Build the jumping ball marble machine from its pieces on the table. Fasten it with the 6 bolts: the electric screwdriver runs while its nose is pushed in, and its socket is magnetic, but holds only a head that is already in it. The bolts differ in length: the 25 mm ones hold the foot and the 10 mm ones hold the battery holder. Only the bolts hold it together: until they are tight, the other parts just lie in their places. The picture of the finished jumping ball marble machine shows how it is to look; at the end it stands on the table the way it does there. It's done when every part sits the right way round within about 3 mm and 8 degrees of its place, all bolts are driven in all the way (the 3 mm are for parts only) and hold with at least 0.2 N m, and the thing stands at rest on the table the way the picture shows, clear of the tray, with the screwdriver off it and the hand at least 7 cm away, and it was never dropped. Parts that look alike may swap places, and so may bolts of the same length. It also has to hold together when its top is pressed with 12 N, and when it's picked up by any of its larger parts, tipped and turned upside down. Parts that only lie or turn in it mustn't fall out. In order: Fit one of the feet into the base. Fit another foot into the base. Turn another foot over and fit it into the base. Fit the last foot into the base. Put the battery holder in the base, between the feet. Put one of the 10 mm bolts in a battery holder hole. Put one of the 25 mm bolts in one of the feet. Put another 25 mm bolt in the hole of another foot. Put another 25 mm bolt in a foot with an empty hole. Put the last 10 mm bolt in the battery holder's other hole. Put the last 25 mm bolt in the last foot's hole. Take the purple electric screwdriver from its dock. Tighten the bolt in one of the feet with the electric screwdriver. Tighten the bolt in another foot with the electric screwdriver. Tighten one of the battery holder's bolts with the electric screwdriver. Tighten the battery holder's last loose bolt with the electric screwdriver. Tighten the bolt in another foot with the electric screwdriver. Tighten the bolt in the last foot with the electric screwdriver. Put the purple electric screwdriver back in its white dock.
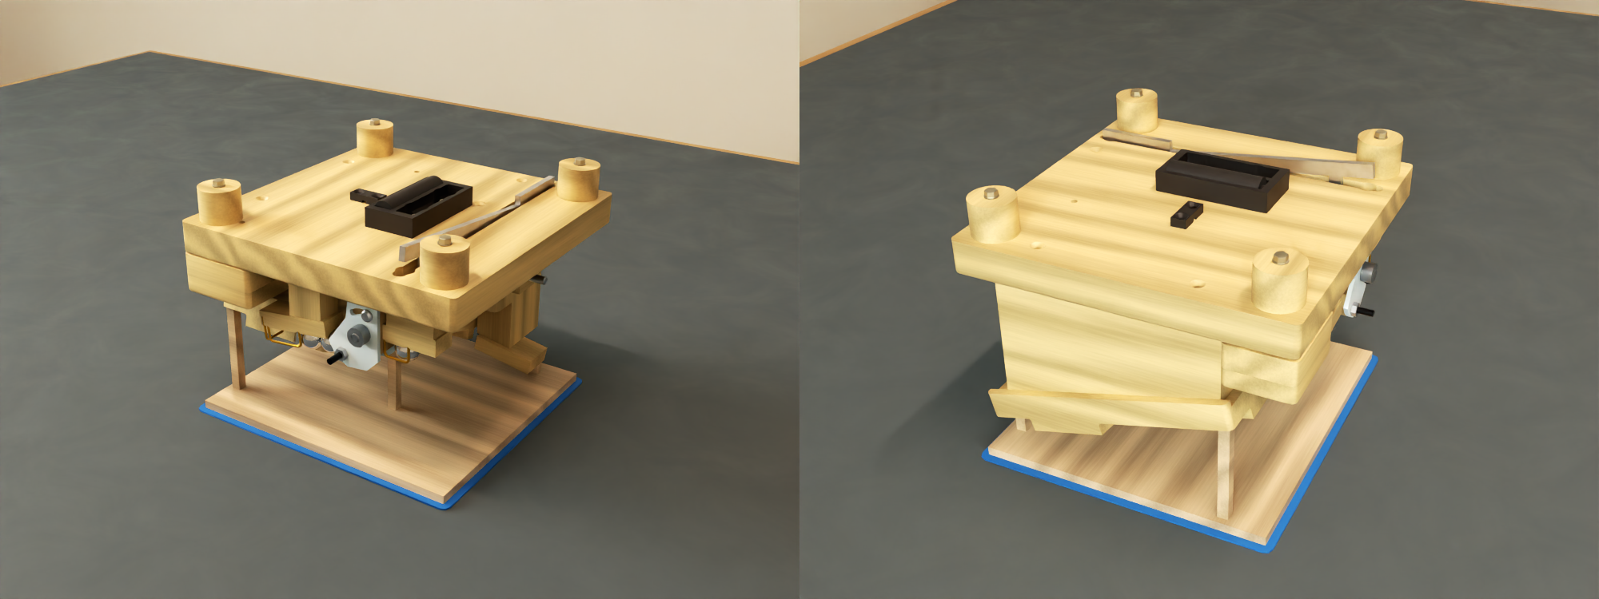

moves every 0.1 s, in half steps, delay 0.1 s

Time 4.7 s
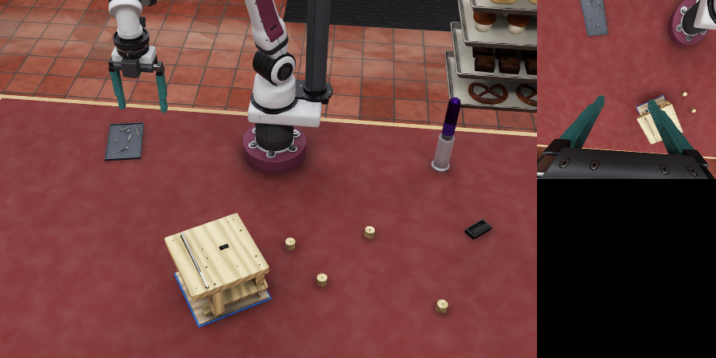C544 R430724534503600500599497487080

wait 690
R503502500500500500460
R513512494502500499460
R528524490503502500460
R547540482504504499465
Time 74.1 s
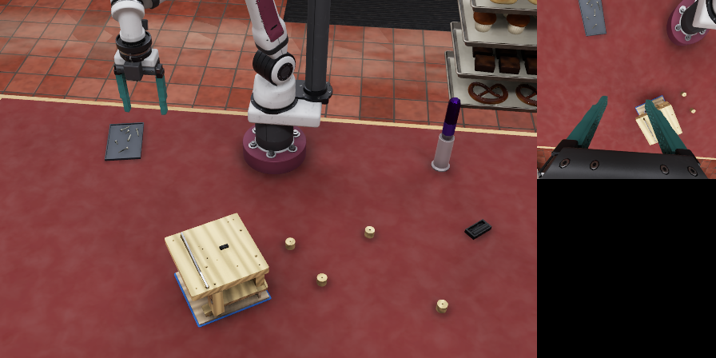C544 R432726533504600501599497487061

R565550476506506498500
R574556474507506497500
R580558474507506497500
R582556475507506497500
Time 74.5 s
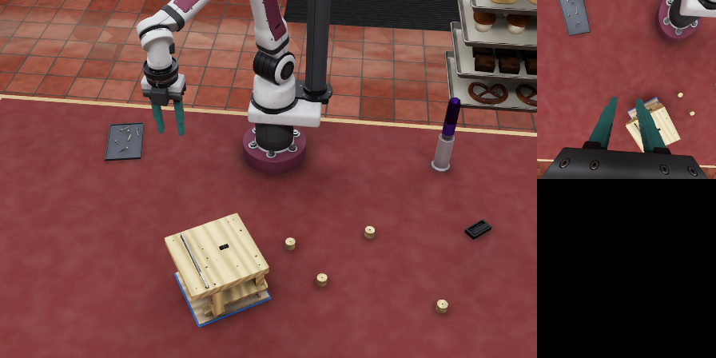C544 R446738528505600506598497482033

R584556473507508497500
R585556472509508495500
R585556472509508495500
R581556473509508495500
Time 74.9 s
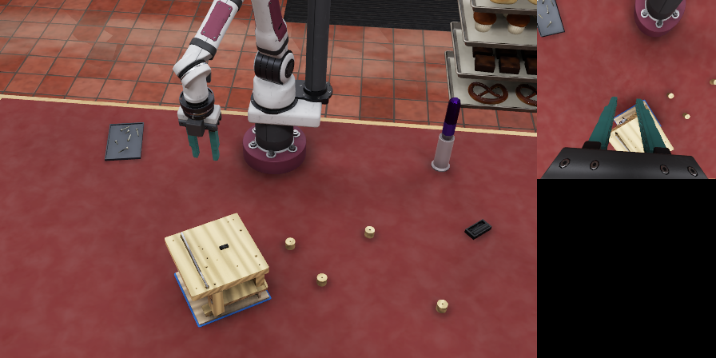C544 R465750521506599513597497477033

R581558473508508494500
R581560473508508494500
R580560474508508494500
R578562473506508495500
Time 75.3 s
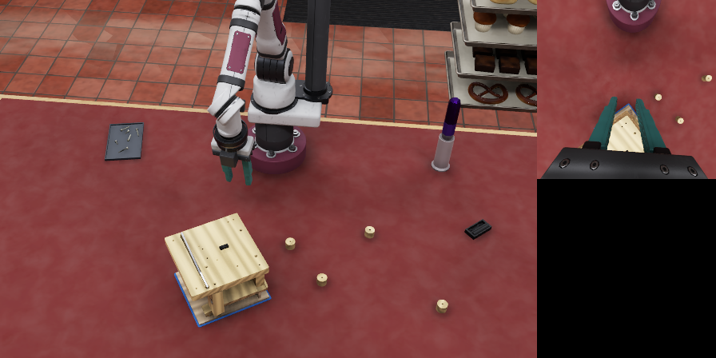C544 R482763516510597521596497471033

R577566471507508497500
R574570471509508495500
R568574473506508495500
R561576477503508495500
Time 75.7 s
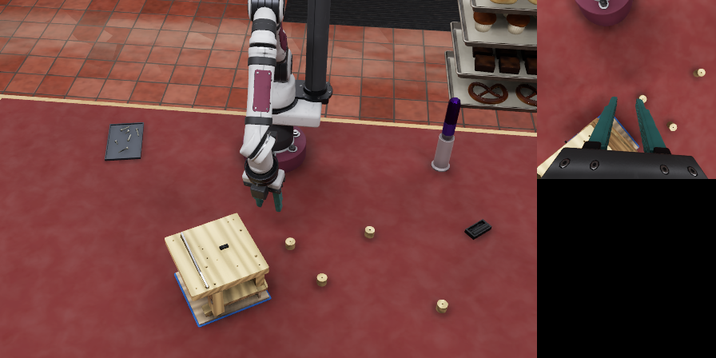C544 R499778510513595528594498465033

R552576478503506495500
R534570485505504496500
R518558493503504497500
R507542497
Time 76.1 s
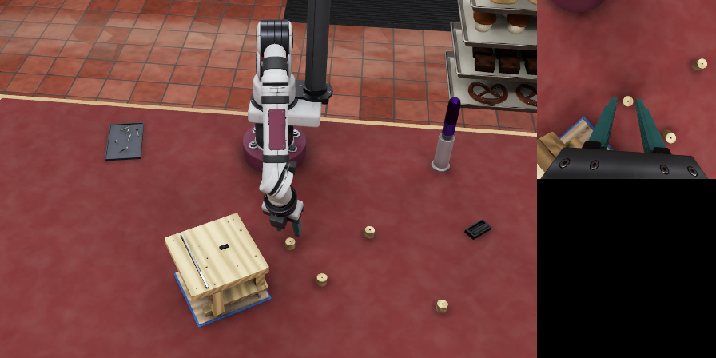C544 R508794506515594532592498462033

R502528499
hold
hold
R500500500
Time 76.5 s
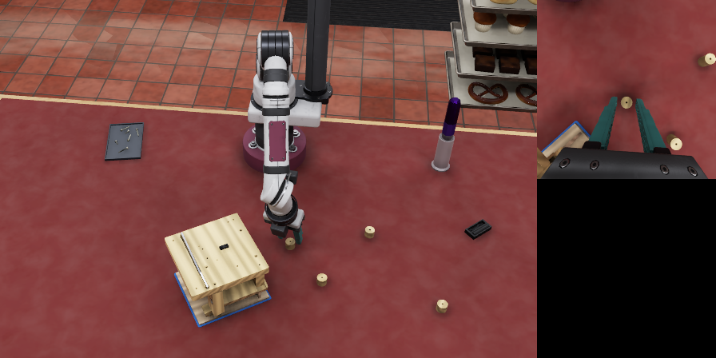C544 R509799506516594531592497461033

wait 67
R500508500
R500518500
R502522499499502498500
R502520499
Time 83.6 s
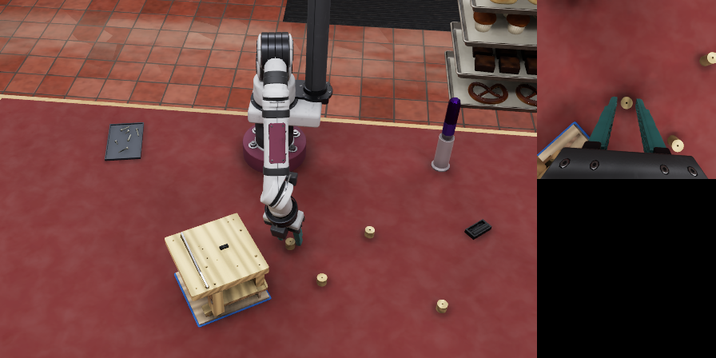C544 R509801506516594531592497461033

R500514500500500500500
R500508500500500500466
R500504500
hold
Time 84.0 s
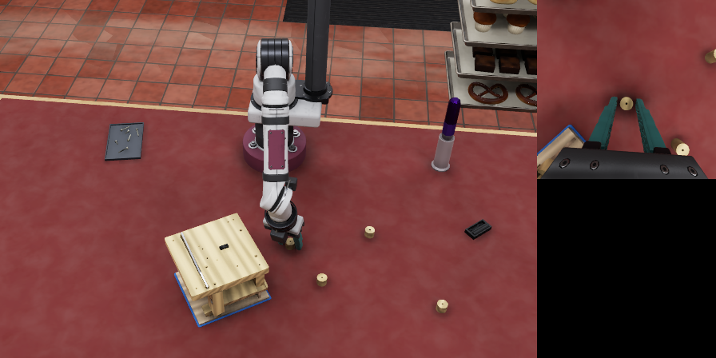C544 R509804506517594531592496460033

hold
hold
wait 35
R500494500
R501482502
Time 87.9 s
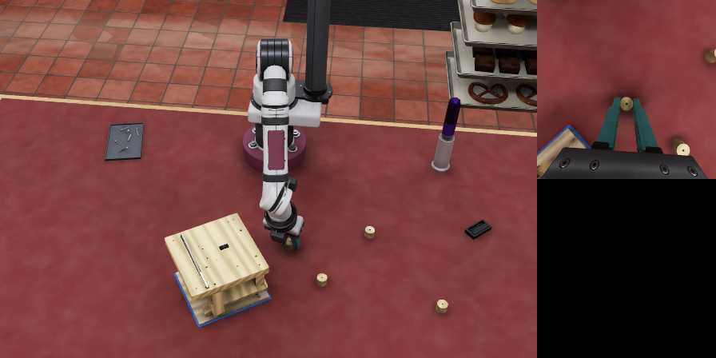C544 R509804506517594531592496460021

R498466501500502500500
R493448498500504500500
R480430491500510500500
R462418487503514500500
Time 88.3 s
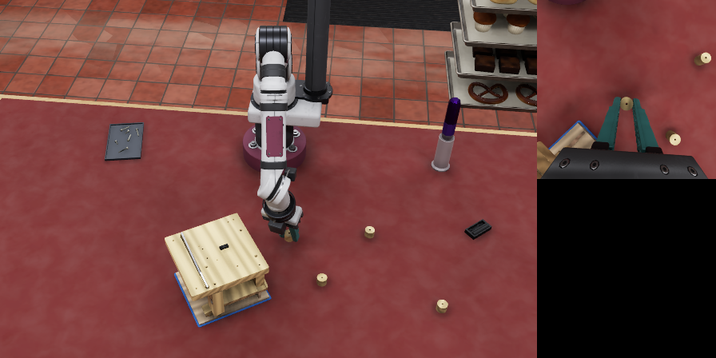C544 R508795506518594529591496458021

R443414484503516500500
R432418480503516500500
R426426478501518502500
R423432475501518502500
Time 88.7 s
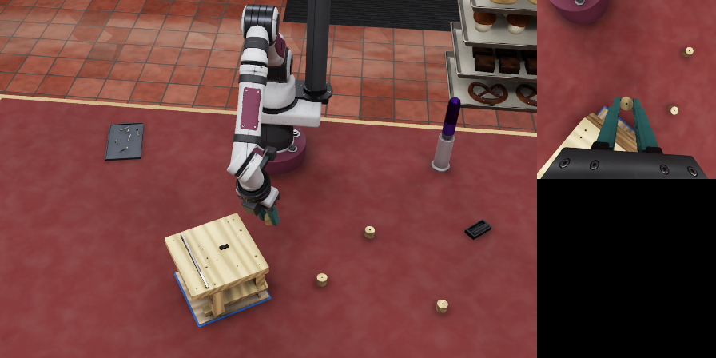C544 R495777502522594527584496447021

R418440471501518502500
R412448471501518502500
R406456470500520500500
R404464470500520500500
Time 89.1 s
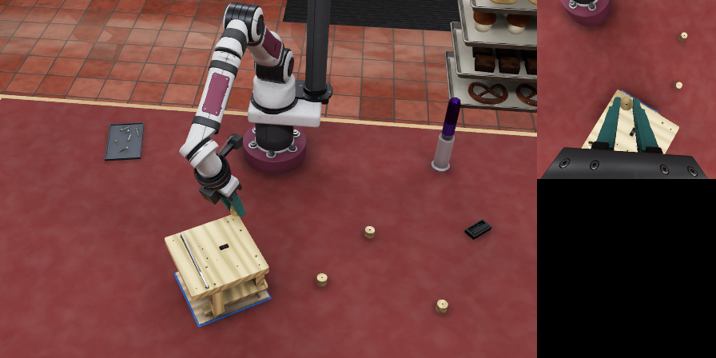C544 R477764496526594524576496435021

R405472469501518502500
R407482467500516503500
R412502468498514501500
R419524470498514501500
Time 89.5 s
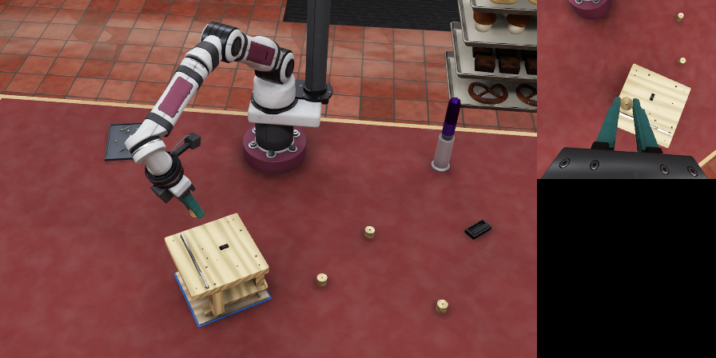C544 R457758489529593521566496425021

R439544475500512503500
R466558484500508503500
R485554491498506501500
R493540495
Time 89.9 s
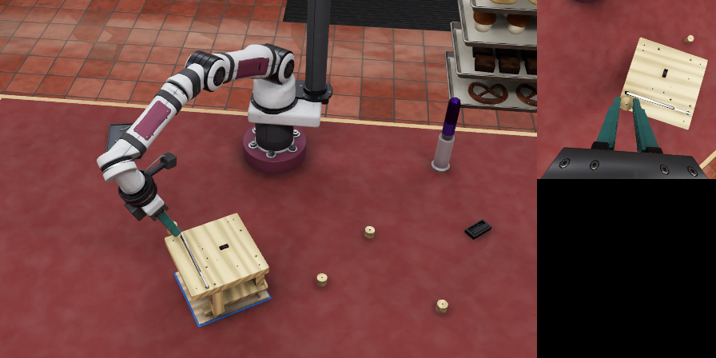C544 R446768485530593519560497420021

R499524498
hold
hold
hold
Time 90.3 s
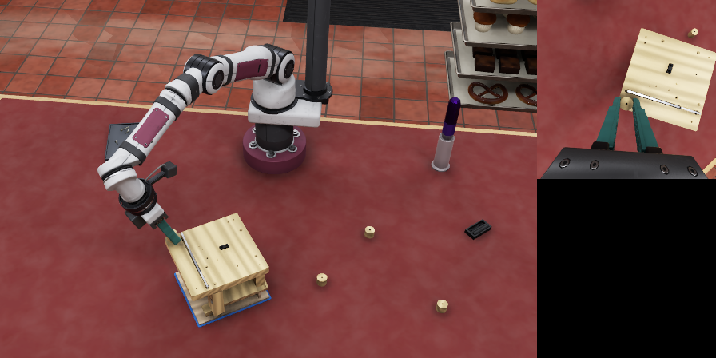C544 R446772485530594518560496420021

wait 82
R500504500
R501510502
R501510502
R500506500
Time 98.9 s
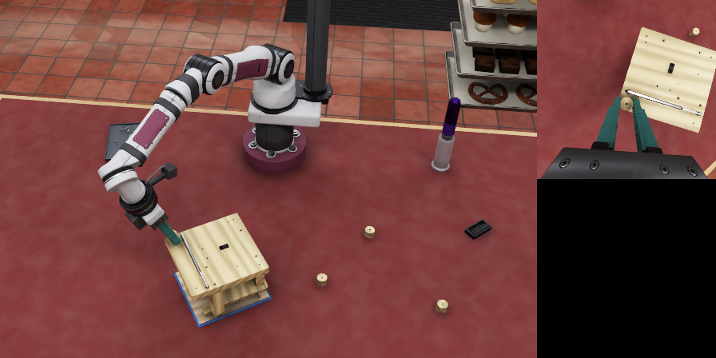C544 R446774485530594518560496420021

R500504500
hold
R500500500
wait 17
R500500500500500500515
R500500500500500500510
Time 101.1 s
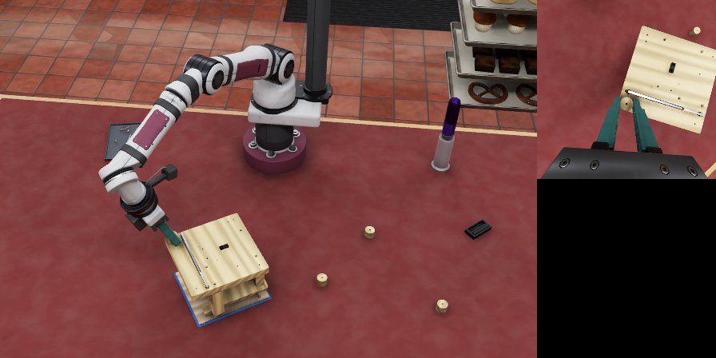C544 R446774485530594518560496420021

hold
hold
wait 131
R500496500
R502484499
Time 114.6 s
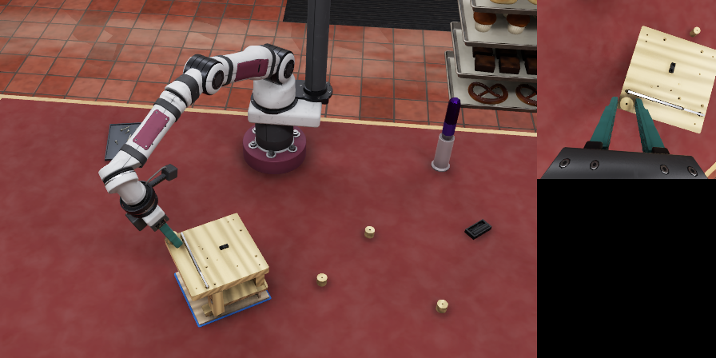C544 R446774485530594518560496420031

R504470499500498500500
R507454499498496501500
R523450500497494503503
R553456498495490504500
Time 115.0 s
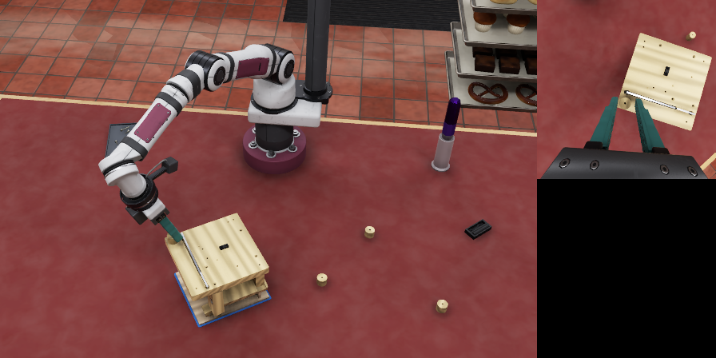C544 R447768485529594518561496421031

R577470497494488505500
R593492497494486505500
R600508496494484505500
R599518495492484506500
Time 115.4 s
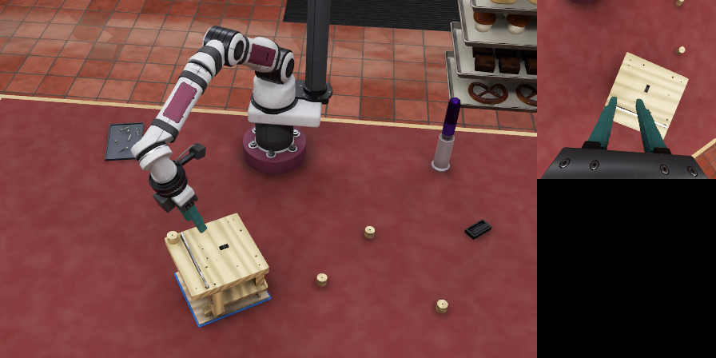C544 R462762484524596516568495427034

R599524495491484505500
R597530496491484505500
R594534496491484505500
R595536493491484505500
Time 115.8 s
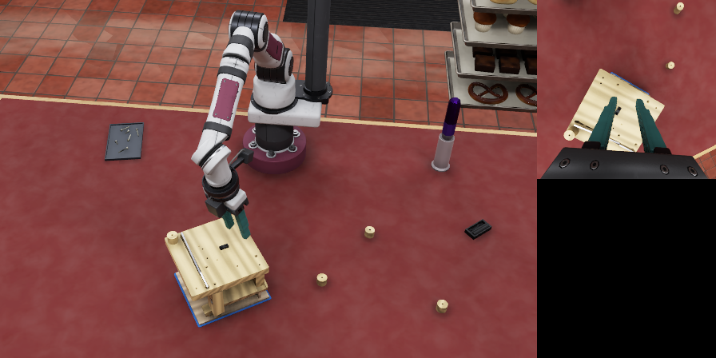C544 R484767483517598512577495436034

R593538491491484505500
R592542490489482506500
R589546492489484506500
R585552493491484505500
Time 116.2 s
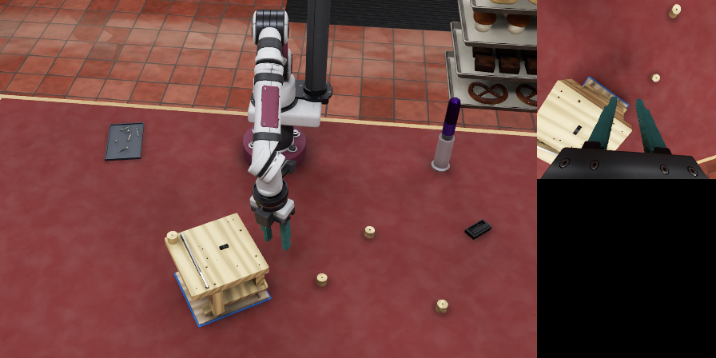C544 R504775482510599507585495447034

R579558493493484503500
R567562494493486503500
R550562495493490503500
R532560498494492502500
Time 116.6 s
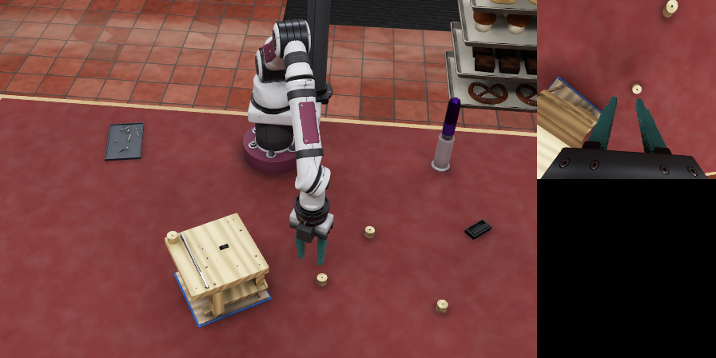C544 R521788480505600503590497457034

R517552499496494501500
R509538498
R503524497
hold
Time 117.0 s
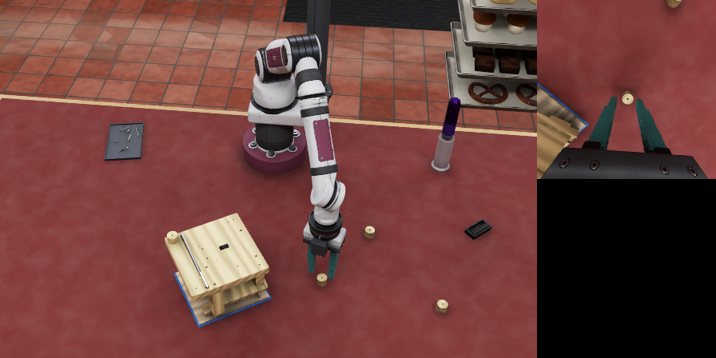C544 R526799480503600500592497462034

hold
hold
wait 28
R500502500
R501512502498498501500
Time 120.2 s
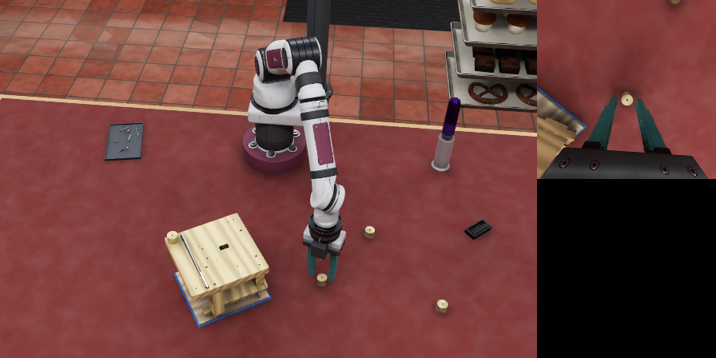C544 R526800480504600500592497461034

R503522500
R503522500
R500516500499500498500
R500512500
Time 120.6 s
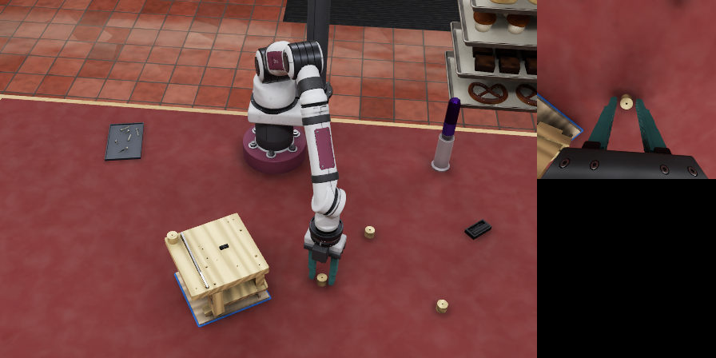C544 R526804480503600499593497462034

R500508500500500500466
R500504500
hold
hold
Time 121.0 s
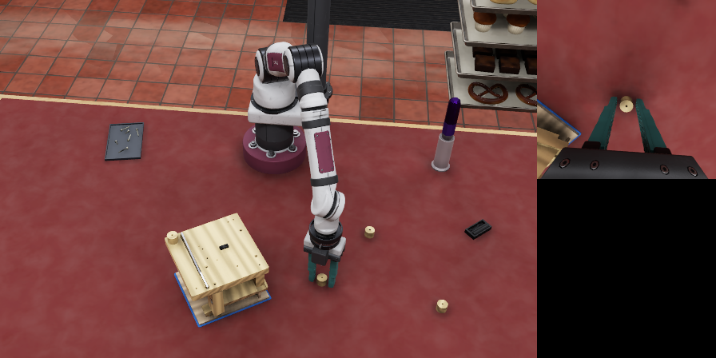C544 R526806480504600499593496462028

hold
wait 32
R500496500
R500488500
R498476501
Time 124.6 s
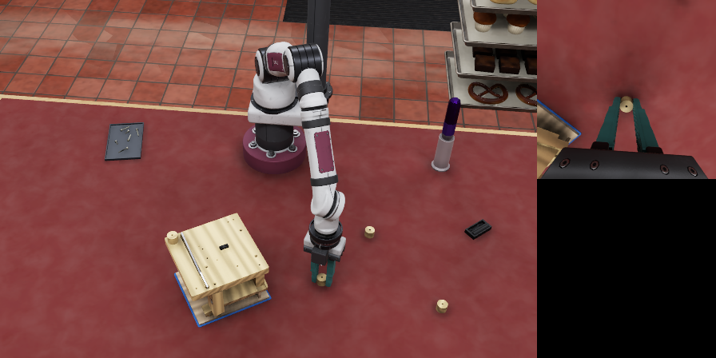C544 R526805480504600499593496462022

R494458499500498500500
R489442496498498501500
R477430490498500501500
R463422483498502501500
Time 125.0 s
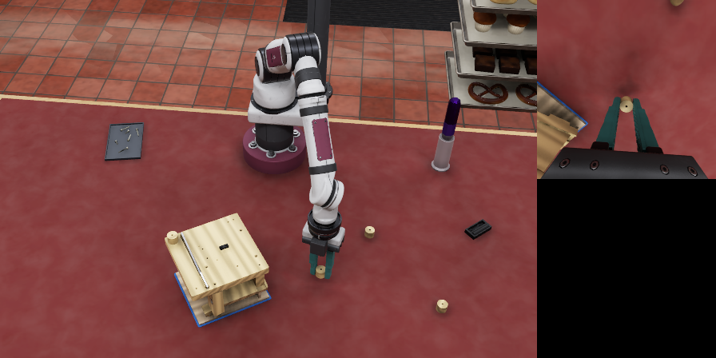C544 R525796479503600498593496463022

R448424477498504501500
R437430473498506501500
R429434470500508503500
R425440468501508502500
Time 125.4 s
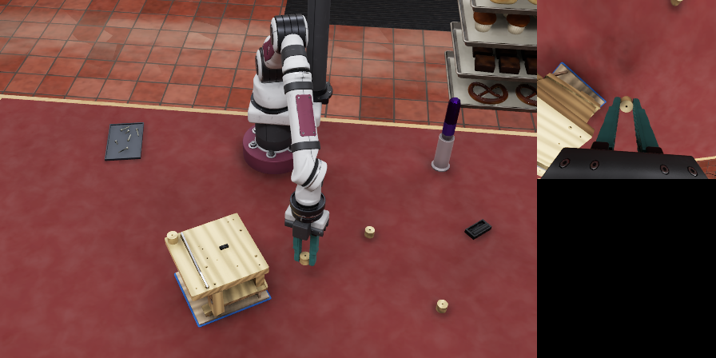C544 R514780475504600496592495461022

R423446465501510502500
R420452465500510503500
R417456467500510503500
R414462467500512503500
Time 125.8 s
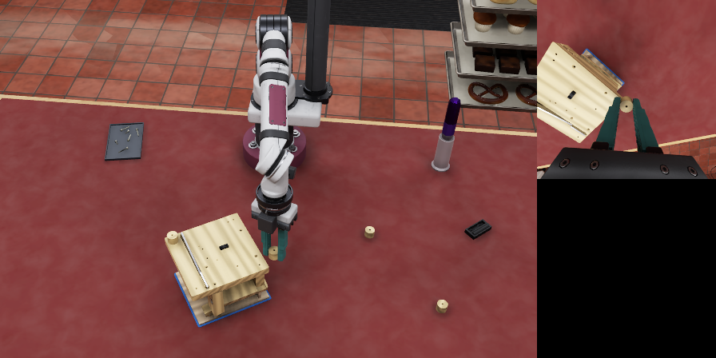C544 R498767468503600496589496454022

R413468465498512501500
R411476464498512501500
R410490462497514503500
R416506463496512501500
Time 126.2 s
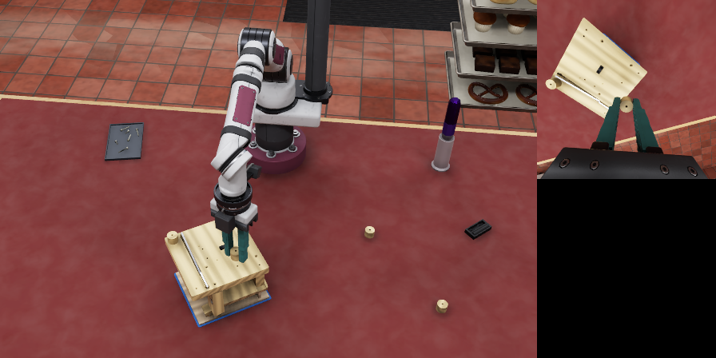C544 R479760461502600496584496447022

R425528468497510500500
R441546478502508499500
R466552489504504499500
R485550497504500499500
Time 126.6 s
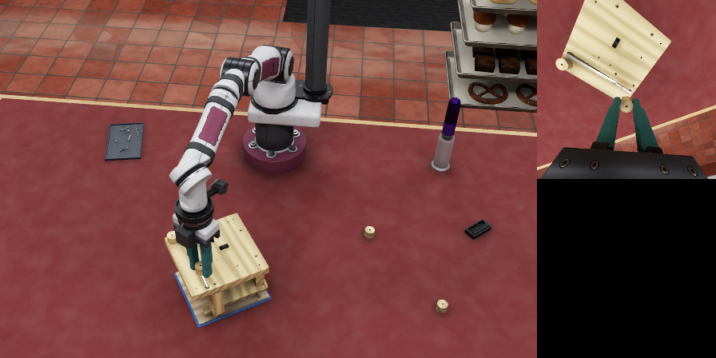C544 R463765455503600496580495440022

R495538497
R499524498
R500510500
hold
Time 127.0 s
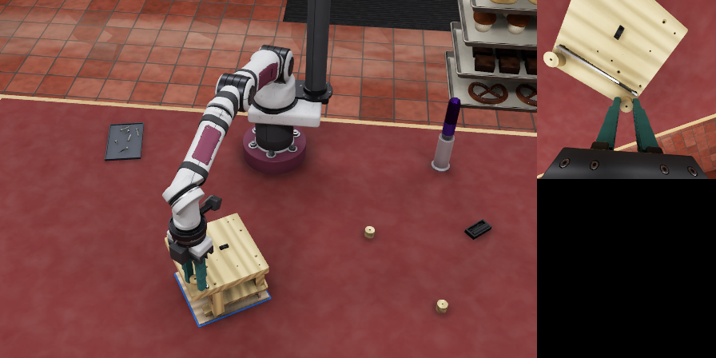C544 R461773454503600498580496440022

hold
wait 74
R500506497500502500500
R500512497
R500510497
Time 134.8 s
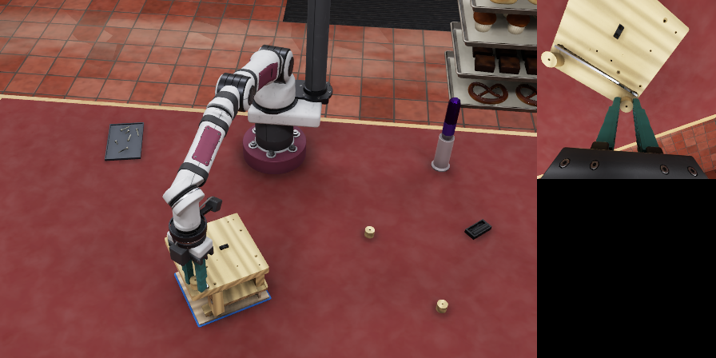C544 R461774454503600498579496439022

R499506498
R500504500
hold
hold
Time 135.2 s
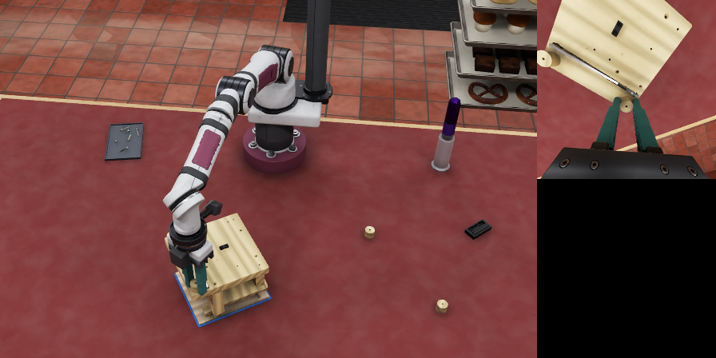C544 R461775454503600498579496439022

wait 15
R500500500500502500514
R500500500500502500509
hold
hold
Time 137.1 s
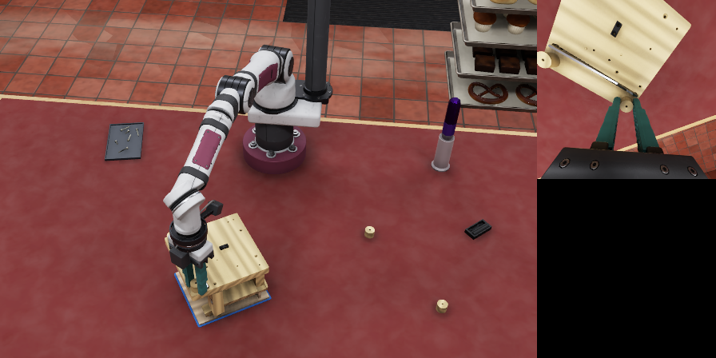C544 R461775454503600498579496439029

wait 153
R500498500
R500488500
R501474502
R505458503500502503500
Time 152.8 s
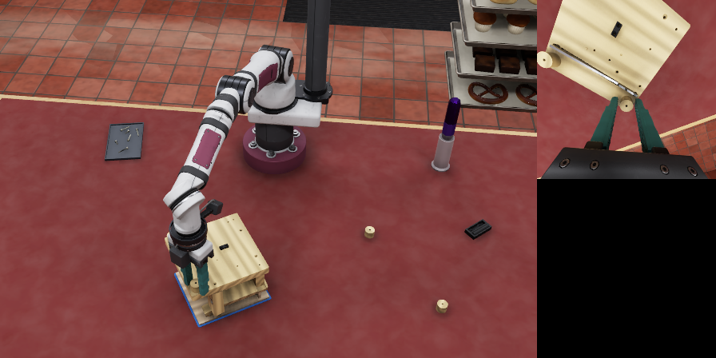C544 R461774454503600498579496439031

R512448506498506507503
R525448515496510508500
R537458524496512508500
R547470529498512510500
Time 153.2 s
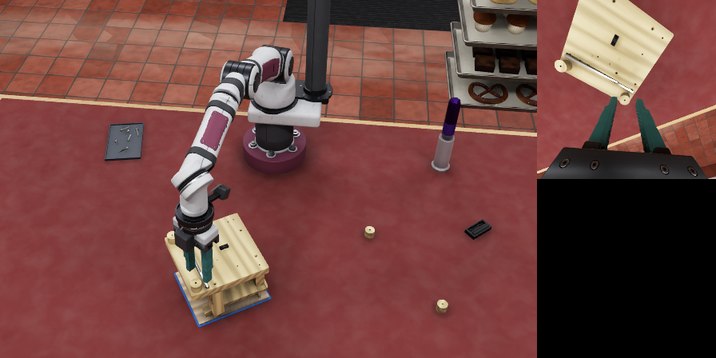C544 R464764455499600496576498435034

R552480535498512510500
R558486540497514513500
R565490542496518514500
R573498546494520515500
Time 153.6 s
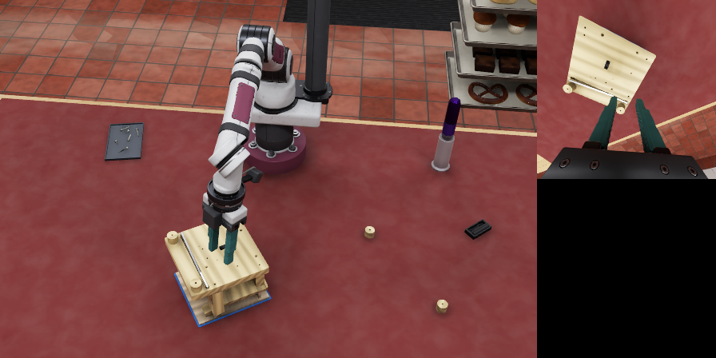C544 R476759463490599493570502428034

R579504550494520518500
R581506550494522518500
R583510551494522518500
R583518551494524518500
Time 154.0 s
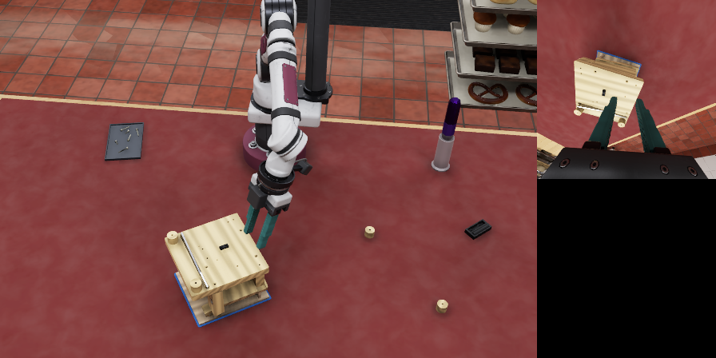C544 R493759473475596489557506418034

R581522553494524518500
R580524554494524518500
R580524554494524518500
R581528553494524521500
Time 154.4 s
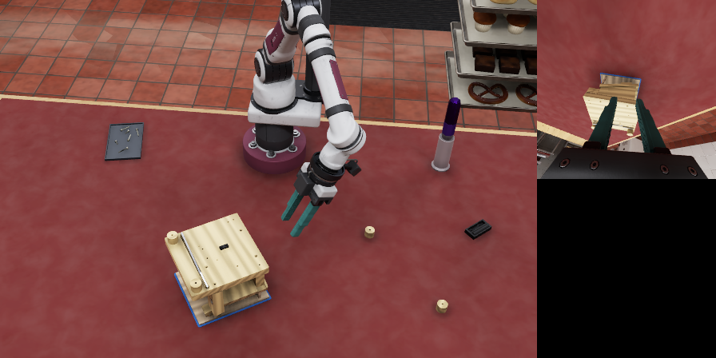C544 R511764485459591489541507409034

R581532550494524521500
R580534551492524519500
R578538552494524518500
R577542551494524518500
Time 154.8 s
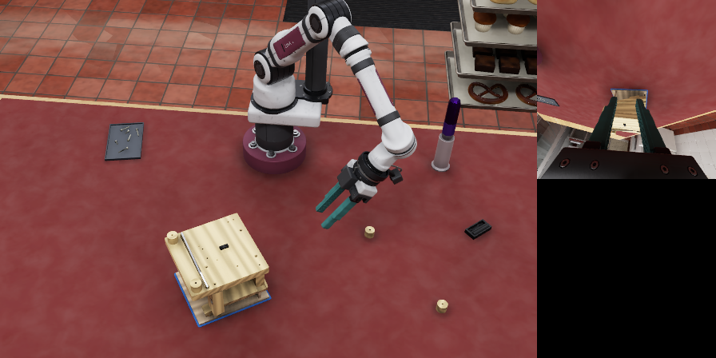C544 R530770496444582492523506403034

R574546550493524516500
R573552549493522516500
R569558544493520516500
R564562541494520515500
